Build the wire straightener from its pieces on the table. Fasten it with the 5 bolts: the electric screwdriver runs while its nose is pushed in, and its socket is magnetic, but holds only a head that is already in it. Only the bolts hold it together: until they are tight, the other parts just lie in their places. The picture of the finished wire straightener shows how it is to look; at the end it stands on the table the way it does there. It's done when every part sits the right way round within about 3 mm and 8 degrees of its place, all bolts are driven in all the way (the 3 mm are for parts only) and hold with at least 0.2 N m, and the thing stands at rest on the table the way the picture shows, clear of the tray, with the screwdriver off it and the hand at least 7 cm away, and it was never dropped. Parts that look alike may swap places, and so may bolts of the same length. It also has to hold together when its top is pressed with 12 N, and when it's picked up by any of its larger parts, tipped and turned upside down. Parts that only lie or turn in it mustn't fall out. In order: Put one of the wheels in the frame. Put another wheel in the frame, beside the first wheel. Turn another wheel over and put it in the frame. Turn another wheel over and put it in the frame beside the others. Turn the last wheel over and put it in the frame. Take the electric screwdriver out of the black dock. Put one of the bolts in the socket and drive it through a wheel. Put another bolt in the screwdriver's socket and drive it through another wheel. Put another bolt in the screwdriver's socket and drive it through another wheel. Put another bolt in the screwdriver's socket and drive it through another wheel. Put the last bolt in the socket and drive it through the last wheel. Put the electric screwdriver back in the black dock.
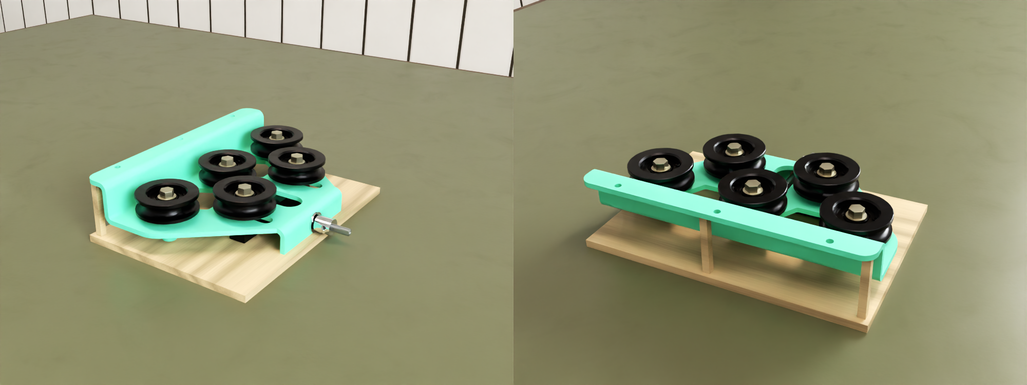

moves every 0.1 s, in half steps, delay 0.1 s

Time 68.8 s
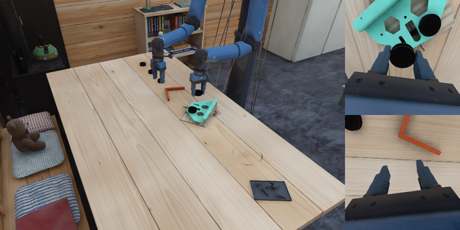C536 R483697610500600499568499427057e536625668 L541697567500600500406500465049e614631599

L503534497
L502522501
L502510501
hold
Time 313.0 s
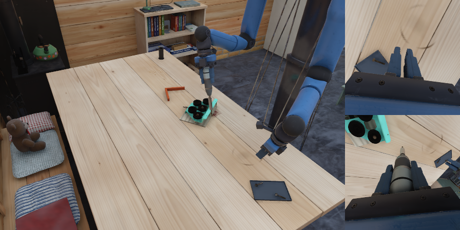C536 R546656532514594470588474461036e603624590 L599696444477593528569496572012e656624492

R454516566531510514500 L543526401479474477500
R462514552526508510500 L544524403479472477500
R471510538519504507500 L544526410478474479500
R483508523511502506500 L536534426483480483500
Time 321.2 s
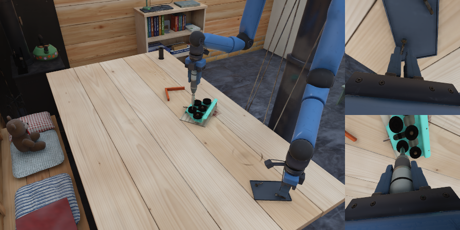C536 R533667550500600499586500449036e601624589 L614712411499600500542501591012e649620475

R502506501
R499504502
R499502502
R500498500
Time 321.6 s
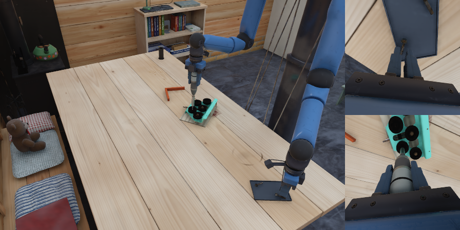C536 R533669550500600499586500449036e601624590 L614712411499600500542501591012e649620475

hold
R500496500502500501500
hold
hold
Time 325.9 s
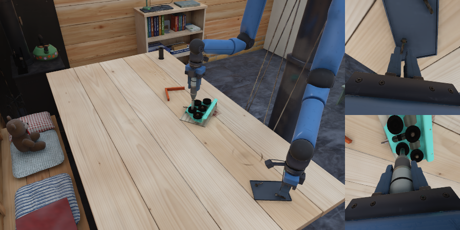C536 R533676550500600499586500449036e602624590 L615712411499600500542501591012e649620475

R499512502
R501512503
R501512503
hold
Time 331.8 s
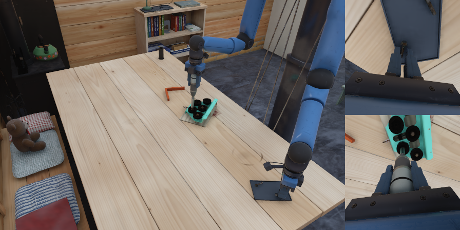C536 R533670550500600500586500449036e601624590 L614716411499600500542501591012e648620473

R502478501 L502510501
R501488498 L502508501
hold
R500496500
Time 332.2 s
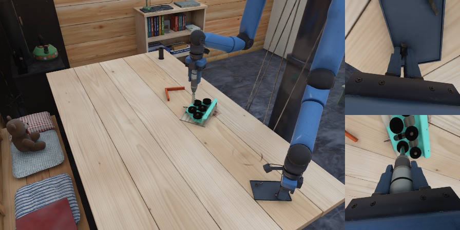C536 R533665550500600500586500449036e601624589 L614718411499600500542501591012e647619472

L500500500500500500487
hold
hold
hold
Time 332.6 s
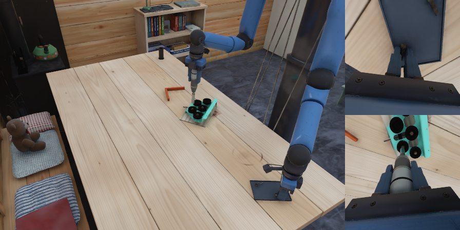C536 R533665550500600500586500449036e600624589 L614719411499600500542501591012e647619472

hold
hold
hold
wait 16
R504496495499504497500 L500490500
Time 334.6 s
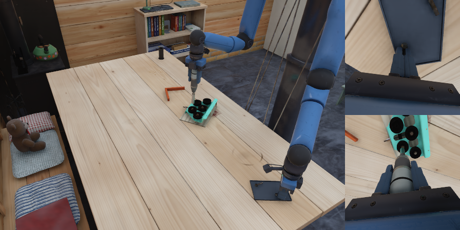C536 R533665550500600500586500449036e600624589 L614719411499600500542501591004e647619472

R508496490498508495500 L500476500
R515494482495514490500 L497458508502502501500
R522494474492522486500 L494444517503504503500
R530492466490530481500 L484448537508508507500
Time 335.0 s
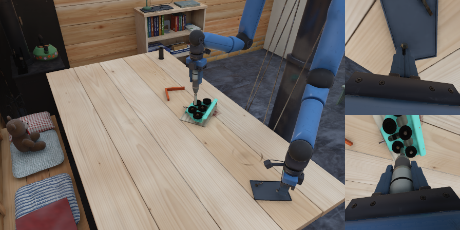C536 R535665548504600498582495443036e599624589 L614713411499600500543500590004e649620475

R536490460488536476500 L473462562512516513500
R543488454485542471500 L463476576515520516500
R546488445484548468500 L461484582517522517500
R548486441484550468500 L460486585519522518500
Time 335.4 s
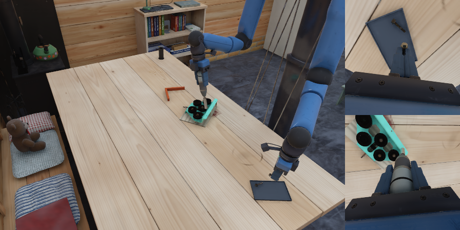C536 R544663537522596483557473422036e598624588 L607704426489599510554498584004e653623484

R548486441483552466500 L461488588518522520500
R548486441483552466500 L461486588518522520500
R548484441482550468500 L461486588518522520500
R544484444483548470500 L461486588517524517500
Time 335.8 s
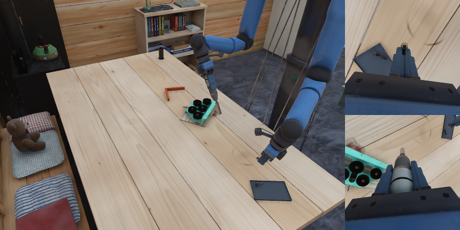C536 R555661524534585460514454412036e600624589 L598701445479594525568496573004e656624491

R538486450485544471500 L461488588517524517500
R531490456488536476500 L461486588518522520500
R525496460490528481500 L461486588518522520500
R520512463492518488500 L464486580517520517500
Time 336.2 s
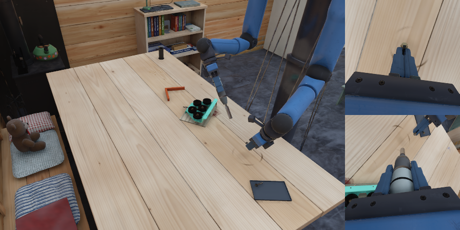C536 R563658513535574442478446419036e606625592 L589698464472587541580497560004e658625495

R520528465496508494500 L470486570516516514500
R515528471 L479490552511512510500
R509518482 L486494533507510509500
R506510489 L491496518
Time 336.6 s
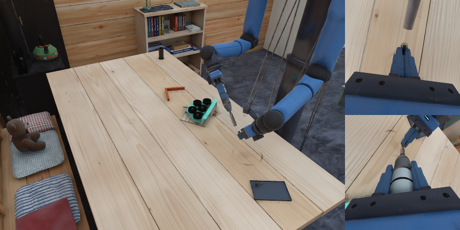C536 R566664506535571438471446421036e608625593 L583695478470580552587500550004e658625497

R505506493
R503502497498502499500
L502498501
hold
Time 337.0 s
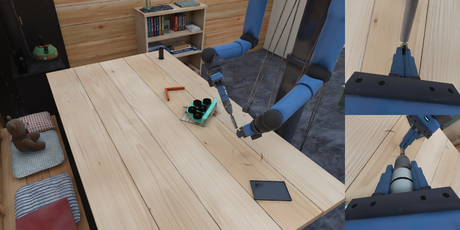C536 R567666504534570438470446422036e608625593 L582695479469579554587501549004e658625497

L500498500
hold
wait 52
R502500501
R506502500
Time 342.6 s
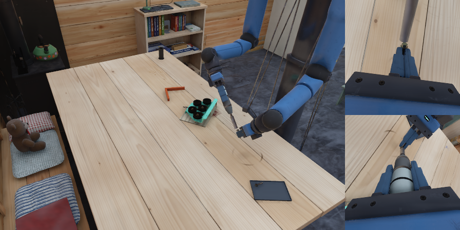C536 R567666504534570438470445422036e608625593 L582695479469579554587501549004e658625497

R507500498
R504498500
R503500499
R503502499
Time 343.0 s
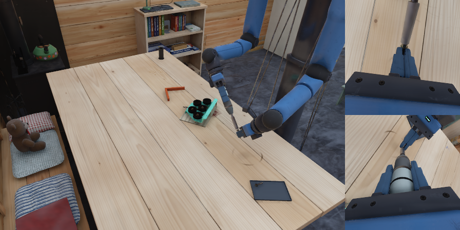C536 R568666504534570438470445422036e608625593 L582695479469579554587501549004e658625497

R501500498
R501498498
hold
R500498500
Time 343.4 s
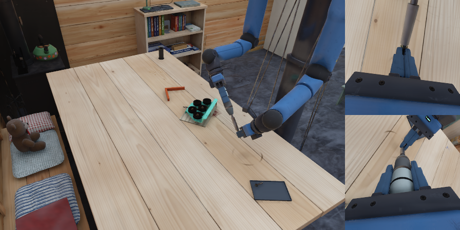C536 R569667504534570438470445422036e608625593 L582695479469579553587501549004e658625497

hold
R502498501
hold
R504498500
R503498499
R500498500499498502500 L500498500502500501500
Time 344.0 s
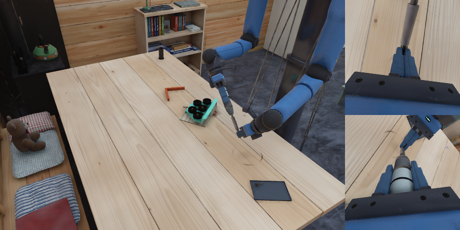C536 R569667504534570438470445422036e608625593 L582695479469579553587501549004e658625497

R500498500495488509500
R500500500489480517500
R499498502488476521500
R499498502487474523500
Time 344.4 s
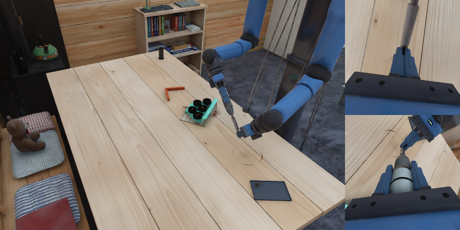C536 R569667504534570438480440422036e608625593 L582695479469578554587501549004e658625497

R502498501487472523500
R502498501487474523500
R502498501487474523500
R502498501487474523500
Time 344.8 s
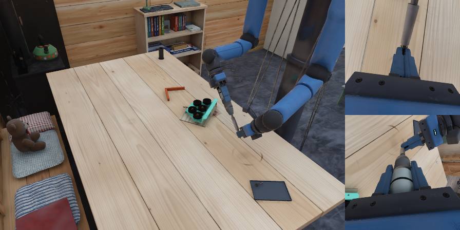C536 R569667504534570438507432427036e608625593 L582695479469578554587501549004e658625497

R503498499487474523500
R503498499487474523500
R500498500487472523500
R499498502488472521500
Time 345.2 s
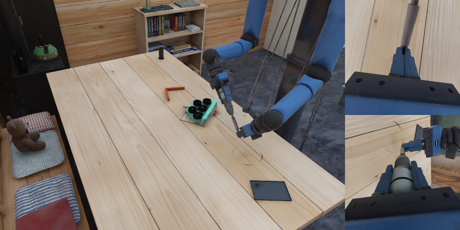C536 R569667504534570437534429439036e609625594 L582695479469578554587501549004e658625497

R500498500488474521500
R502498501487474523500
R502498501487474523500
R502498501488474521500
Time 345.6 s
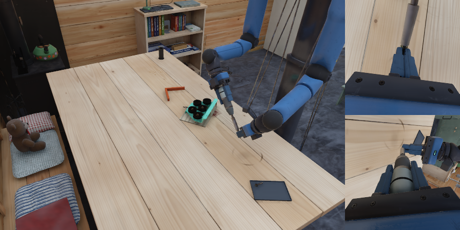C536 R569667504534570438558432455036e608625593 L582695479469578554587501549004e658625497

R502498501488474521500
R502498501487474523500
R502498501487474523500
R500498500488474521500
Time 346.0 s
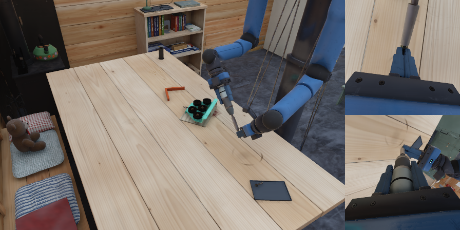C536 R569667504534570437577441475036e609625593 L582695479469578554587501549004e658625497

R500500500493482512500
R503502499
R503504499500500500500
R503504499
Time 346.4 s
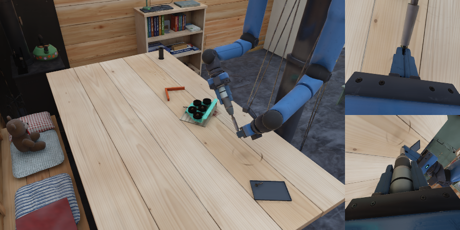C536 R569667503535570438585448488036e608625593 L582695479469579554587501549004e658625497

R503502499
hold
hold
R503502499
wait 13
R502498501
R499496504
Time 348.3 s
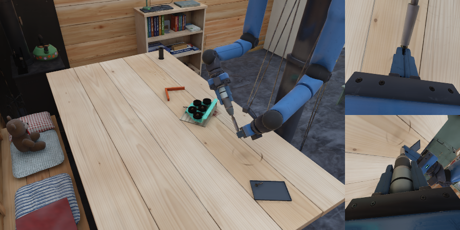C536 R569667503534570438585448489036e608625593 L582695479470579554587501549004e658625497

R499494504
R499492504
R497490503 L502500501
R496490500
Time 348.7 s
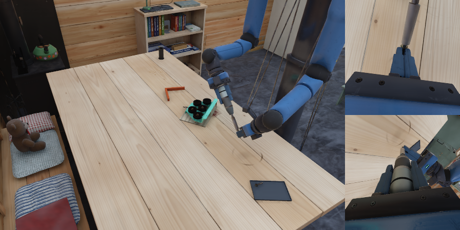C536 R569666504535570438585448488036e608625593 L582695479469578554587501549004e658625497

R496490499
R496492499
R498496499
hold
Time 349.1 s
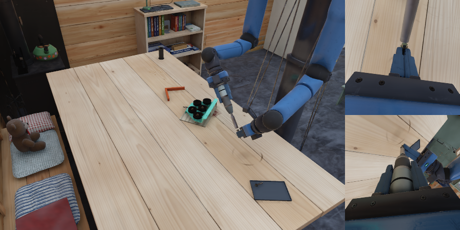C536 R568665504534570438585448488036e608625593 L582695479469578554587501549004e658625497

hold
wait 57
R504500501
R508504503
R506504502
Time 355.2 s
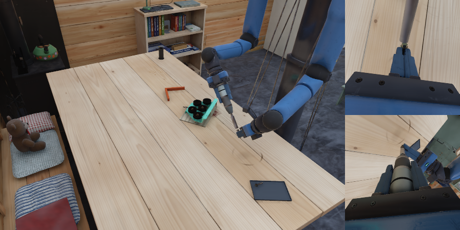C536 R568665504534570438585448488036e608625593 L582695479469578554587501549004e658625497

R503500499
R503498499
R503500499
hold
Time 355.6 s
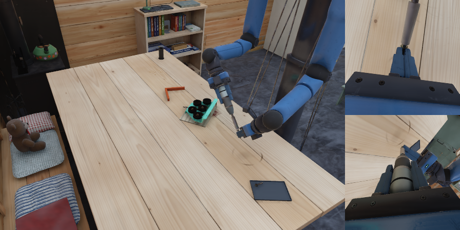C536 R569666504534570438585448488036e608625593 L582695479469578554587501549004e658625497

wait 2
R500498500
R498498499
hold
R501500503
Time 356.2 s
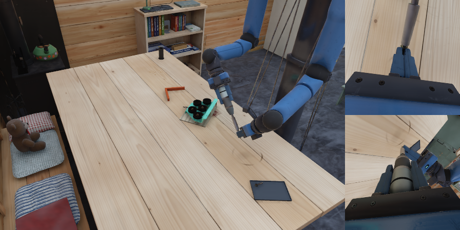C536 R569667504534570438585448488036e608625593 L582695479469578554587501549004e658625497

hold
R502498501
R500498500501500498500
R500498500505510491500
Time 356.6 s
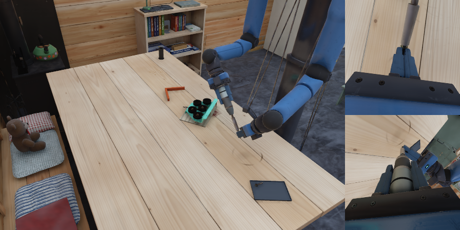C536 R569667504534570438585448488036e608625593 L582695479469578554587501549004e658625497

R500498500511520483500
R502498501513524477500
R502498501513526477500
R502498501513526477500
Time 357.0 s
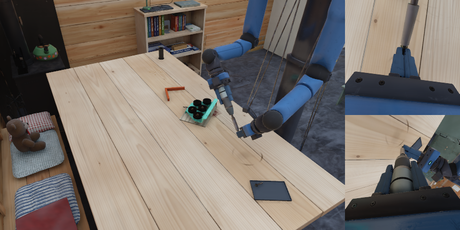C536 R569667504535571438576440474036e608625593 L582695479469578554587501549004e658625497

R502498501511526476500
R502498501511526476500
R500498500513526477500
R500498500513526477500
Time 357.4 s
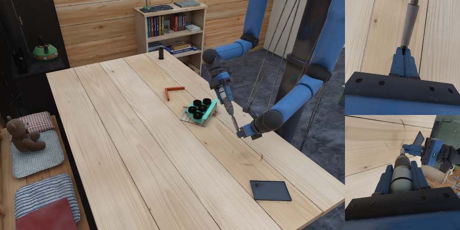C536 R569667504534570438557432454036e608625593 L582695479469578554587501548004e658625497

R500498500513526477500
R502498501513526477500
R502498501511524476500
R500498500511524476500
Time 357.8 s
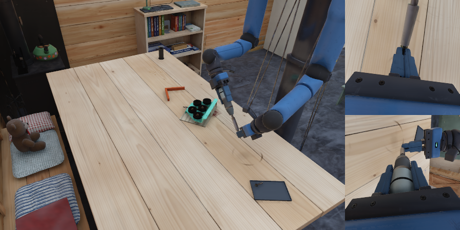C536 R569667503534571438532429437036e608625593 L582695479469578554587501549004e658625497

R500496500513526477500
R500498500513526477500
R502498501511526476500
R502498501511526476500
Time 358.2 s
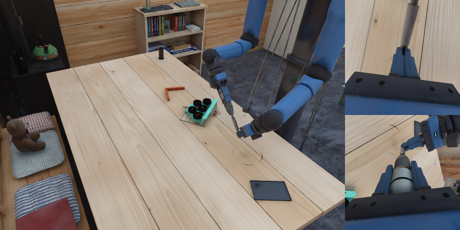C536 R569667503534571438506432427036e608625593 L582695479469578554587501549004e658625497

R503498499513526477500
R503498499513526477500
R503498499510524478500
R503500499506514485500
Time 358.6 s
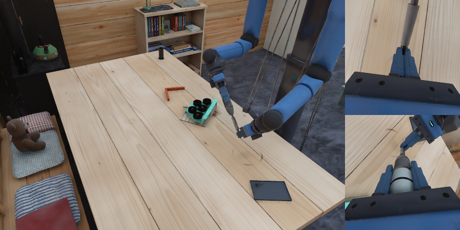C536 R569667503534571438479442422036e608625593 L582695479469578554587501549004e658625497

hold
R503502497
hold
R503502497
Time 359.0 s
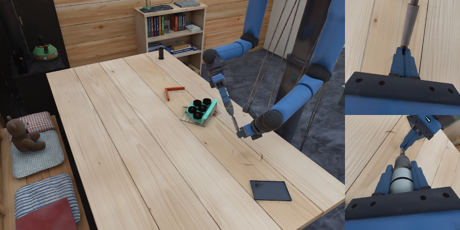C536 R569667503534571438470446422036e608625593 L582695479469579554587501549004e658625497

hold
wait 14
R502498501
R499496502
R499494504
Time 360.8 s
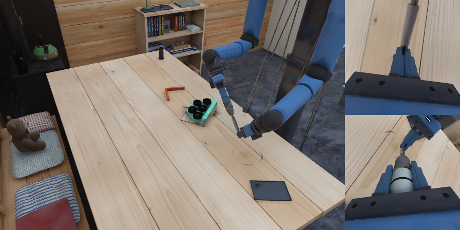C536 R569667503534571438470446422036e608625593 L582695479469579554587501549004e658625497

R498492506
R496492505
R494494504
R492496504
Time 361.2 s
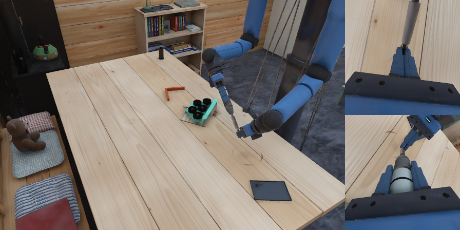C536 R568666504535570438470446422036e608625593 L582695479469578554587501549004e658625497

R494496504
hold
R499498502
hold
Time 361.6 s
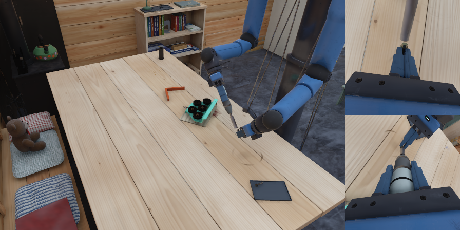C536 R567666505535570438470445422036e608625593 L582695479469578554587501549004e658625497

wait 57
R505498498
R510498495
R508498496
R503500497
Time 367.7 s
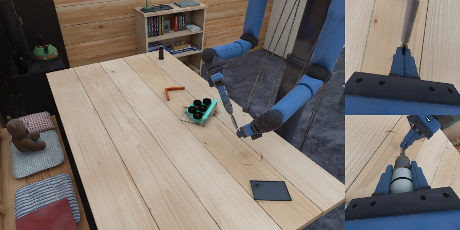C536 R568666504535570438470445422036e608625593 L582695479469578554587501549004e658625497

R503500497
R503500497
hold
R500498500
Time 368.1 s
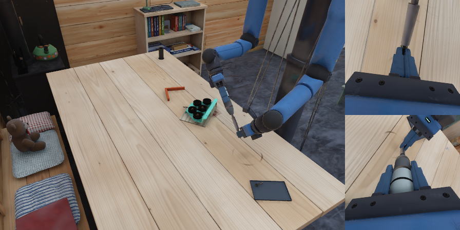C536 R569666503535570438470445422036e608625593 L582695479469578554587501549004e658625497

R498500499
hold
R501500503500502500500
hold
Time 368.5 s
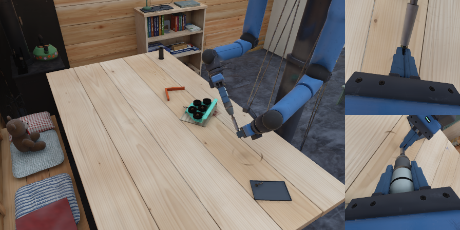C536 R568667503535570438470445422036e608625593 L582695479469578554587501549004e658625497

R504498501
R503496499
hold
R501498498497498501500
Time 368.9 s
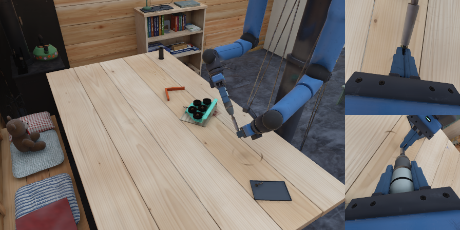C536 R569667504534571438470446422036e608625593 L582695479469578554587501549004e658625497

R500498500495490509500
R500498500489480517500
R502498501488476521500
R502498501487474523500
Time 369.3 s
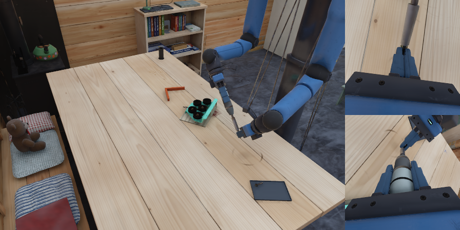C536 R569667503534570438480441422036e608625593 L582695479469578554587501549004e658625497

R502498501487474523500
R500498500487474523500
R500498500487474523500
R500498500487474523500
